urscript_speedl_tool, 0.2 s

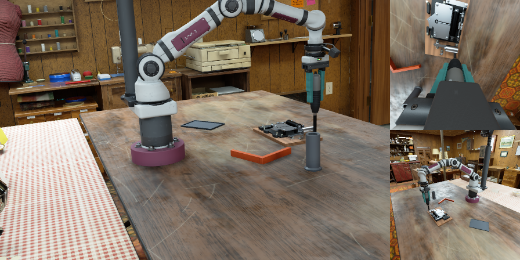R 374 307 1517, 0 100 2, 91 -1 42, 32. Camera 450, -2 25 97, 100 7 0

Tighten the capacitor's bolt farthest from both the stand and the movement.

speedl(in_tool([0.000, 0.000, 0.000, 0.00, 0.00, 0.00]), a=5)
rq_move(254)
